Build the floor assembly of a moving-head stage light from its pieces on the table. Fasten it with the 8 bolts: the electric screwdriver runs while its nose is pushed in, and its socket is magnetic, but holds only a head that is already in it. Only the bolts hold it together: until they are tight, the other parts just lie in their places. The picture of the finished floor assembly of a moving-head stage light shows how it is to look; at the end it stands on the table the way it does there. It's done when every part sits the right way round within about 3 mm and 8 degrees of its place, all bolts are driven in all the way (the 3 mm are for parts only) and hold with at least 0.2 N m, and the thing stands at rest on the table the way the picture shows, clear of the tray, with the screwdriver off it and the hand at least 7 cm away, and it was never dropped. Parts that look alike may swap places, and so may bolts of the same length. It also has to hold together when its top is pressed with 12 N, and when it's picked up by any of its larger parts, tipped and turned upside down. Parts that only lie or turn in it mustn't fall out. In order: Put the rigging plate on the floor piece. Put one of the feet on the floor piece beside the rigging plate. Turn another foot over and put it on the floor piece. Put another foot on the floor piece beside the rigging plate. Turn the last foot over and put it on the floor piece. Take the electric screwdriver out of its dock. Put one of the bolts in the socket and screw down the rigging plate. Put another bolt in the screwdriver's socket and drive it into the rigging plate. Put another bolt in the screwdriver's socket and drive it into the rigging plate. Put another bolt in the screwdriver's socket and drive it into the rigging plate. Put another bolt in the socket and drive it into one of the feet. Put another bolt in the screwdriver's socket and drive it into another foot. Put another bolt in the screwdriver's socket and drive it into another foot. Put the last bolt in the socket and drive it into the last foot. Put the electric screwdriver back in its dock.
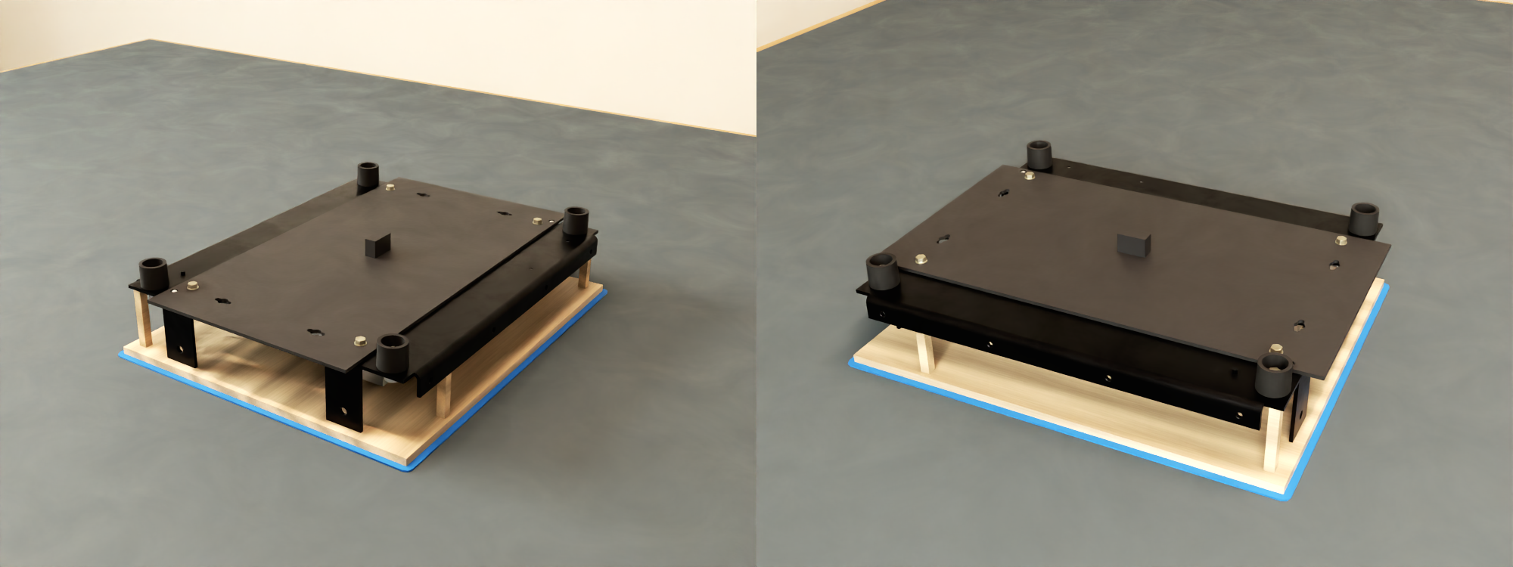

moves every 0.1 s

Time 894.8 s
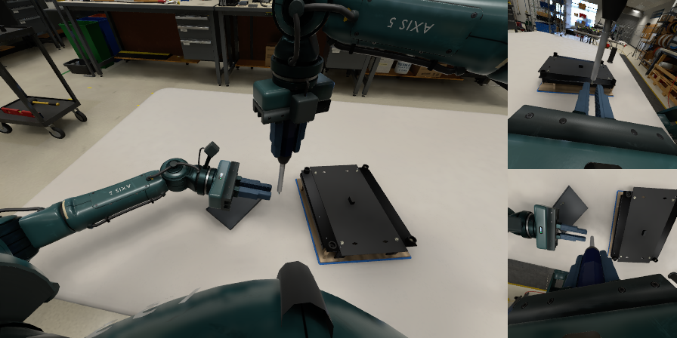C545 R514563325501600500594499533029e581516294 L509595325598515488488500401012e394581288 E510545

hold
hold
hold
hold
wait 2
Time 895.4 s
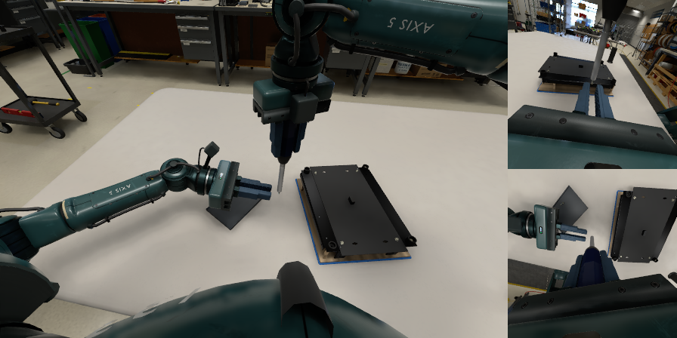C545 R514563325501600500594499533029e581516294 L509595325598515488488500401012e394581288 E510545

hold
hold
hold
hold
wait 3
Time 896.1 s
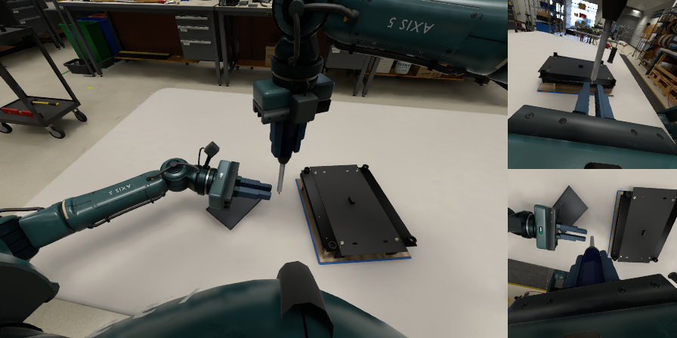C545 R514563325501600500594499533029e581516294 L509595325598515488488500401012e394581288 E510545

hold
hold
hold
hold
